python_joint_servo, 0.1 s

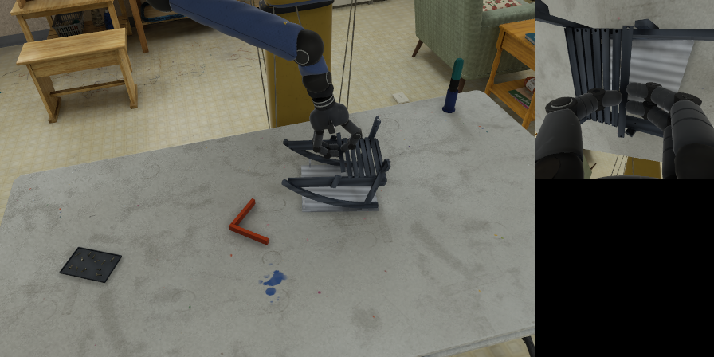R joints 83 36 -101 93 -60 -1 -110, 814 -121 148, 7 26 -96, -24 -93 -27, 5, tips 0 -16 159, 15 12 160, -15 12 160. Torso joints 835. Base. Camera 1864 -512 1038, -74 11 -66, 21 97 -7
arm.servo_j([1.443, 0.636, -1.768, 1.625, -1.047, -0.026, -1.925])
arm.gripper.move(0.005)
arm.move_thumb(0.000, -0.016, 0.159)
arm.move_index(0.015, 0.012, 0.160)
arm.move_middle(-0.015, 0.012, 0.160)
torso.move(0.835)
base.move(0.000, 0.000, 0.000)

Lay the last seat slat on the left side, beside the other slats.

arm.servo_j([1.435, 0.640, -1.765, 1.623, -1.033, -0.024, -1.933])
arm.gripper.move(0.000)
arm.move_thumb(0.000, -0.011, 0.156)
arm.move_index(0.015, 0.008, 0.158)
arm.move_middle(-0.015, 0.008, 0.158)
